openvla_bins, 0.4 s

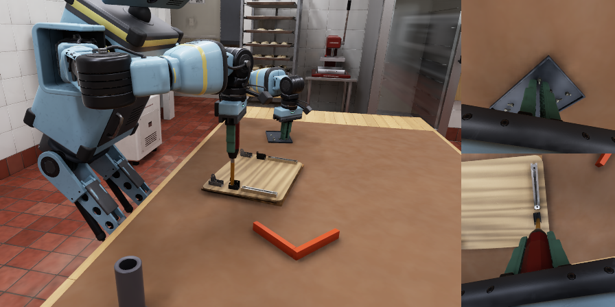R 5 -21 889, -1 94 35, -23 33 -91, 30. L 218 -70 1384, -6 91 42, -84 17 -51, 8. Base. Camera 426, 2 -94 -35

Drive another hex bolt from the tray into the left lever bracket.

128 128 128 128 128 128 1 128 128 129 128 128 128 0 128 128 128
